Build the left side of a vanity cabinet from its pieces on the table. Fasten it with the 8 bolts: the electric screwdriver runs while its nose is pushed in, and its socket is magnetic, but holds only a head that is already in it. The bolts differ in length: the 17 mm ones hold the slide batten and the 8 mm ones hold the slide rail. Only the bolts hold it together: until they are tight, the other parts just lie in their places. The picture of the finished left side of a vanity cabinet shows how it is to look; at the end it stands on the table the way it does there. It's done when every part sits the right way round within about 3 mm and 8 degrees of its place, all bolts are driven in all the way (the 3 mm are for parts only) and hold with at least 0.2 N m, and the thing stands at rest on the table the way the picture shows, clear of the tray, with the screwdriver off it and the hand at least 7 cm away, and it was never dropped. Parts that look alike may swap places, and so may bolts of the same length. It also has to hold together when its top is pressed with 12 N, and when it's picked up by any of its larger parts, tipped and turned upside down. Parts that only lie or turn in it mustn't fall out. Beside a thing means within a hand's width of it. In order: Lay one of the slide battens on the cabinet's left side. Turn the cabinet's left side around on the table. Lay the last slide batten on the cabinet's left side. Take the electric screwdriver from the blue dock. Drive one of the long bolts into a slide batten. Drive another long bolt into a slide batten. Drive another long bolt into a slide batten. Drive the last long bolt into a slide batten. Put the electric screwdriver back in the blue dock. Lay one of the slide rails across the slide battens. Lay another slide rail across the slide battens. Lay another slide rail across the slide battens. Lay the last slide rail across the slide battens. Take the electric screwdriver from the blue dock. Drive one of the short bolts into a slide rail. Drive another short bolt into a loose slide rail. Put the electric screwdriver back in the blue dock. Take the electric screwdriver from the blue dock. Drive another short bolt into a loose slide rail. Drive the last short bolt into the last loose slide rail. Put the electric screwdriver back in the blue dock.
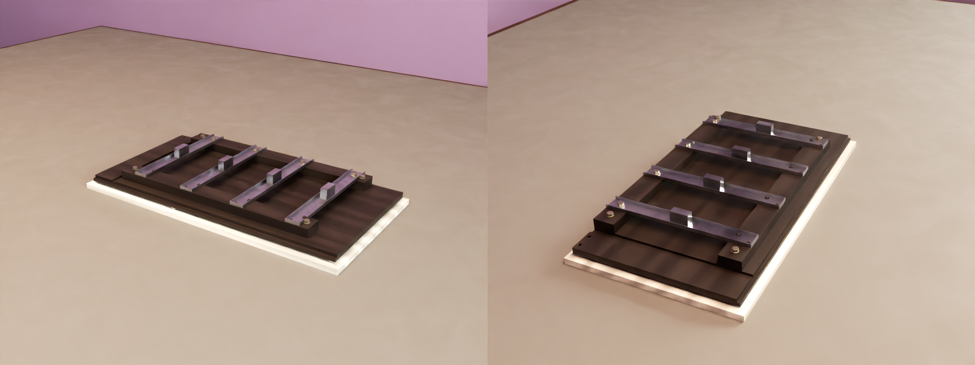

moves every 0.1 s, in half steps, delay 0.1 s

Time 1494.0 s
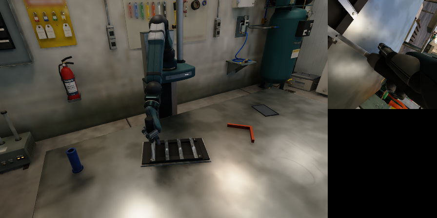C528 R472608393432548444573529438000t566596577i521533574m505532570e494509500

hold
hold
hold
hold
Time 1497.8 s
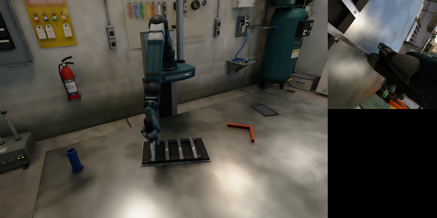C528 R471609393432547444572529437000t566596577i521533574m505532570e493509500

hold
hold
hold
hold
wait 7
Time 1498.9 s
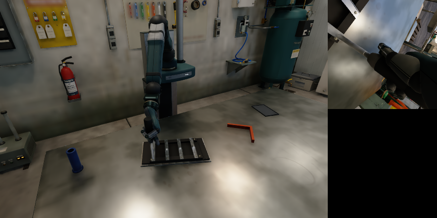C528 R471609393432547444572529437000t566596577i521533574m505532570e493509500

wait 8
R497498500
R499496501
hold
hold
hold
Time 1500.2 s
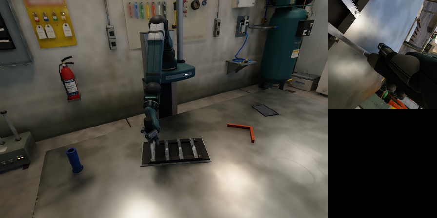C528 R471609393432547443572529437000t566596577i521533574m505532570e493509500

R500500500
hold
R499502501
R499502501
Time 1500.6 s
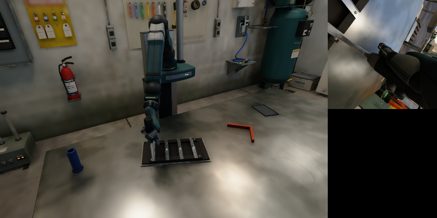C528 R471609393432547443572529437000t566596577i521533574m505532570e493509500

hold
R497504500
hold
hold
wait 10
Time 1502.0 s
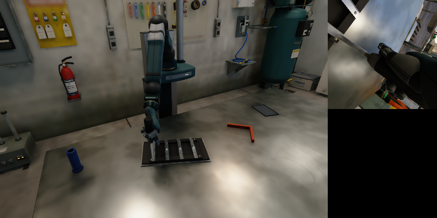C528 R471609393432547444572529437000t566596577i521533574m505532570e493509500

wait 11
R497502500
R499498501
R499496501
hold
hold
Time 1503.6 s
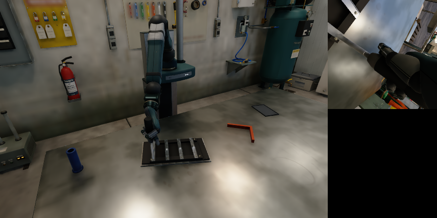C528 R471609393432547443572529437000t566596577i521533574m505532570e493509500

R499498499
R500500500
hold
R499502501
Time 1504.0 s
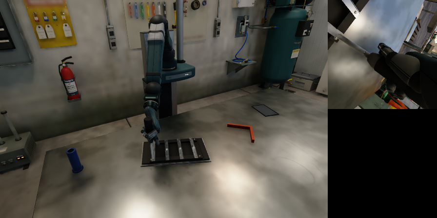C528 R471609393432547443572529437000t566596577i521533574m505532570e493509500

R499502501
hold
hold
hold
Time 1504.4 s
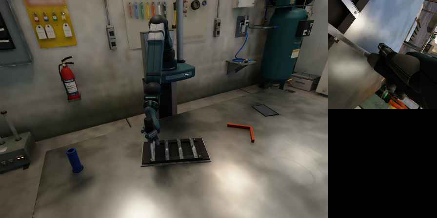C528 R471609393432547443572529437000t566596577i521533574m505532570e493509500

hold
hold
hold
hold
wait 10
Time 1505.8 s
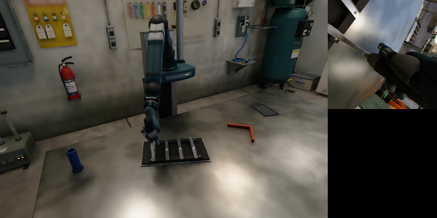C528 R471609393432547444572529437000t566596577i521533574m505532570e493509500

hold
hold
hold
hold
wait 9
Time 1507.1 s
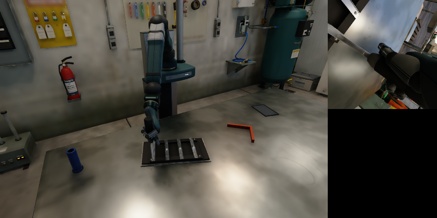C528 R471609393432547444572529437000t566596577i521533574m505532570e493509500

hold
R499498501
R499496501
hold
R500496500
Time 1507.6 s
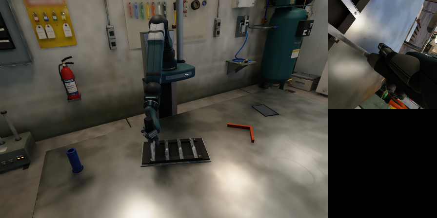C528 R471609393432547443572529437000t566596577i521533575m505532570e493509500

R501498499501498501500
hold
R501500499
R500500500
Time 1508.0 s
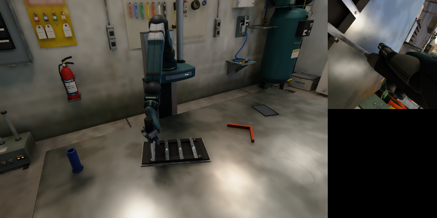C528 R471609393432547443572530438000t566596577i521533574m505532570e493509500

R500502500
hold
hold
hold
hold
R497502500500500500500
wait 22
R499500501
R499498501
R499496501
R500496500
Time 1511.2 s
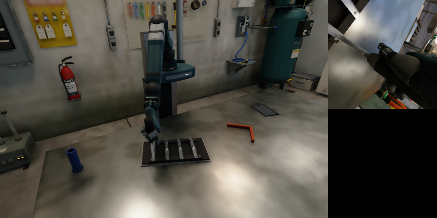C528 R471609393432547443572530438000t566596577i521533575m505532570e493509500

hold
R501498499
hold
R500502500
hold
R501502501
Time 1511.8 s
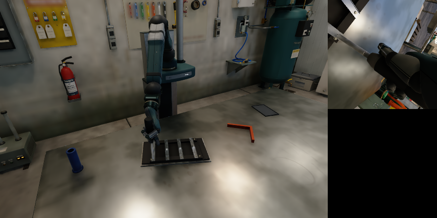C528 R472609393432547443573530438000t566596577i521533574m505532570e493509500

R500504500
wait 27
R499502501
R500498500
hold
hold
hold
hold
R500500500
R500502500
hold
R500504500
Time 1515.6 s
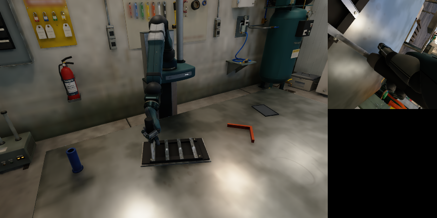C528 R472609393432547443573530438000t566596577i521533574m505532570e493509500

hold
hold
hold
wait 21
R499500501
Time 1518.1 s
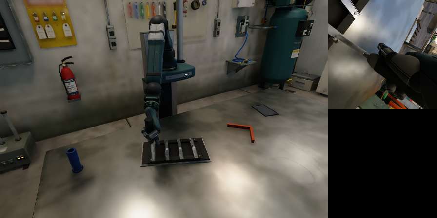C528 R472609393432547443573530438000t566596577i521533574m505532570e493509500

R499498501
R499496501
R500496500
hold
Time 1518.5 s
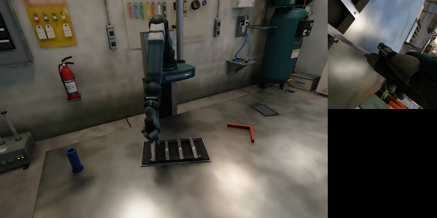C528 R472609393432547443573530438000t566596577i521533574m505532570e493509500

R501498499
R501500499
R500500500
R501502501
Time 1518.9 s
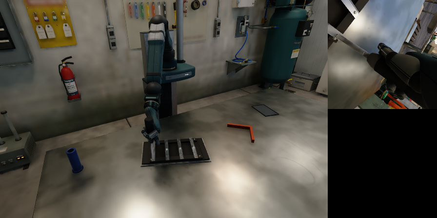C528 R472609393432547443573530438000t566596577i521533574m505532570e493509500

hold
R501502501
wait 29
R499504501
hold
hold
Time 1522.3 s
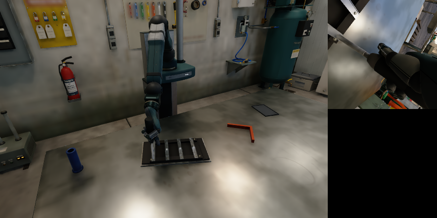C528 R472609393432547443573530438000t566596577i521533574m505532570e493509500

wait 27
R500502500
hold
hold
hold
hold
hold
hold
hold
hold
hold
hold
hold
hold
hold
hold
hold
hold
hold
hold
hold
hold
hold
hold
hold
hold
hold
R500500500
hold
hold
hold
hold
hold
hold
hold
hold
hold
hold
hold
hold
hold
hold
hold
hold
hold
hold
hold
hold
hold
hold
hold
Ri500501498m500502498
R499500501i500501496m500502497
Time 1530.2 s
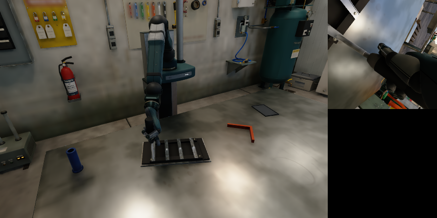C528 R472609393432547443573530438000t566596577i521533575m505532570e494509500

Ri500501495m500502495
R497502500i500501494
R499504499
R499506499i500500490m500503488
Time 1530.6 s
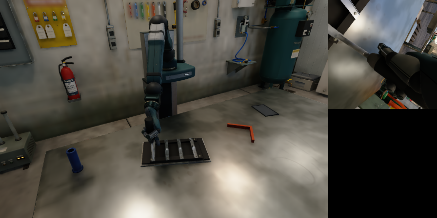C528 R472609393432547443573529438000t566596577i521533575m505532571e493509500

R499508499
R497508497
R499508499
R497508500
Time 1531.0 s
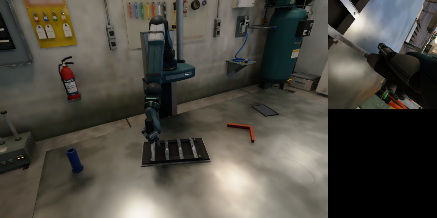C528 R472610392432547443573529438000t566596577i521532573m505531569e493510499

hold
hold
hold
hold
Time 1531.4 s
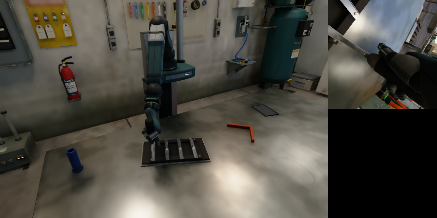C528 R472610392432547443573529438000t566596577i521532573m505531569e493510499

hold
hold
R496506501
hold
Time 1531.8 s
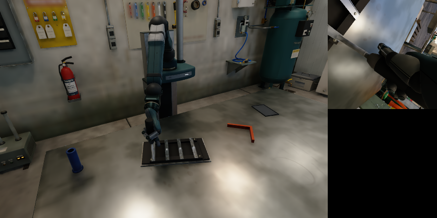C528 R472610392432547443573529438000t566596577i521532573m505531569e493510499

R497506500
hold
R497508500
hold
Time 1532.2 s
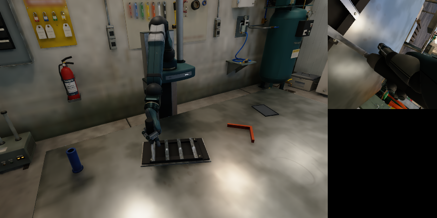C528 R472610392433547443573529438000t566596577i521532573m505531569e493511499

hold
Ri500501491
R496506501
hold
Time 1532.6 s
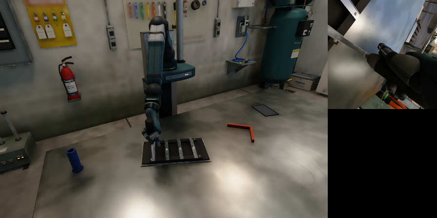C528 R472610392433547443573529438000t566596577i521532573m505531569e493511499

R496508501
hold
hold
R496508501
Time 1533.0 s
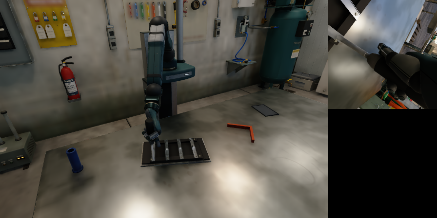C528 R472611392433547443573529438000t566596577i521532573m505531569e493511499

hold
R496508501
R496508501
hold
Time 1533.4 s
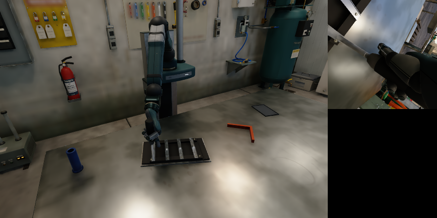C528 R472611392433547443573529438000t566596577i521532573m505531569e493511499

hold
R496508501
hold
hold
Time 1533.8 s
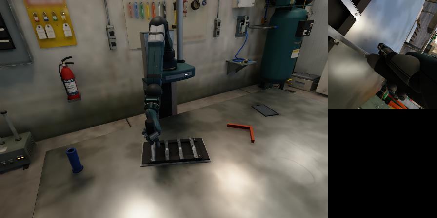C528 R472611392433547443573529438000t566596577i521532573m505531569e493511499

hold
Rm501504489
hold
hold
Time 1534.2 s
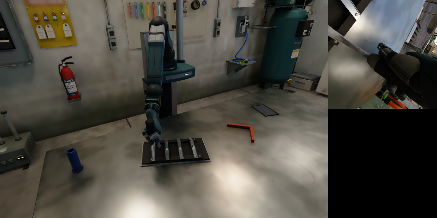C528 R472611392433547443573529438000t566596578i521532573m505531568e493511499

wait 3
R497506503
R499504501
R500500503501500501500
R500500503501500499500
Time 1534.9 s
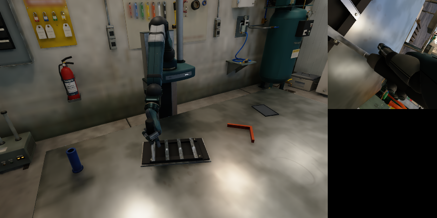C528 R472610393433547443573529438000t566596578i521532573m505531568e494510499

R500502503
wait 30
R501502501i500501492
Ri500501493m500504491
R503500503501498501500i500501494m500504492
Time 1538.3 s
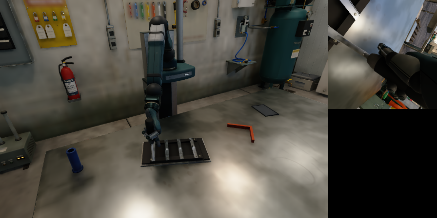C528 R472610393433547443573529438000t566596578i521532573m505531569e494510499

R507500499504496504500
R514500495505490509500
R524500491507484516500i500501494m501503492
R534500490508478520500
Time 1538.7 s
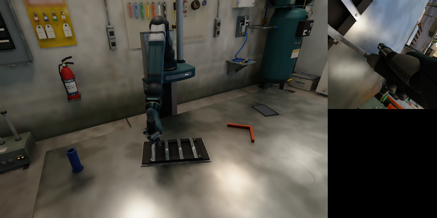C528 R475610391433544440574535443000t566596578i521532573m505531569e495510499

R540502490509476524500
R543504490509474524500m500504493
R543506493509474524500
R543508496510472526500i500501495
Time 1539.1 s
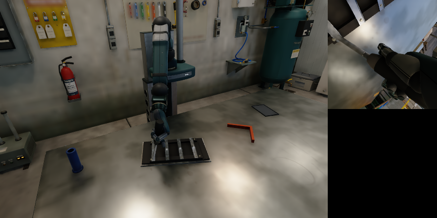C528 R483610389438537431575551459000t566596578i521532573m505531569e498511498

R542508499510472526500
R541510500508472526500
R541512503506472524500
R538512506508474523500
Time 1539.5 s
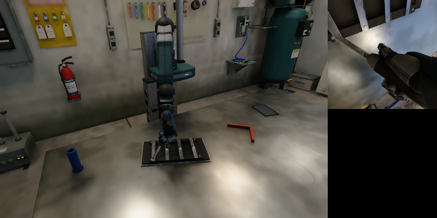C528 R493611388447529420570569479000t566596578i521532574m505531569e502512497

R534512507508474523500
R529510508506478521500
R521508508505484514500
R514504503503490509500
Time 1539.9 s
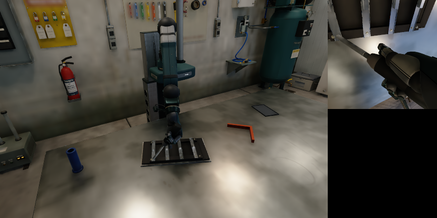C528 R499614389456526414562578491000t566596578i521532574m505531569e504513497

R507498502501494504500
R504492502
R504484502
R504480502
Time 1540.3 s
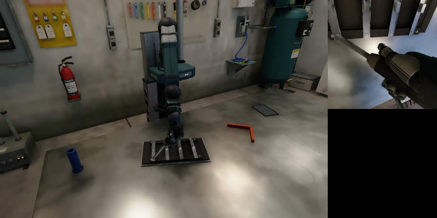C528 R499612389457525413561579492000t566596578i521532574m505531570e505512498

R506476500
R504478499503498500500
R503486500
hold
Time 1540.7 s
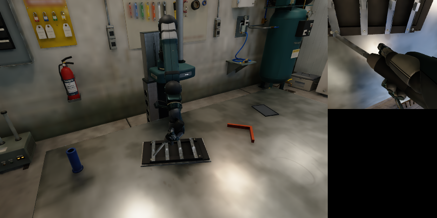C528 R500609390458526413561579493000t566596578i521532574m505531570e505510499

R500498500
R500498500
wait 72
R501494501
R501476501
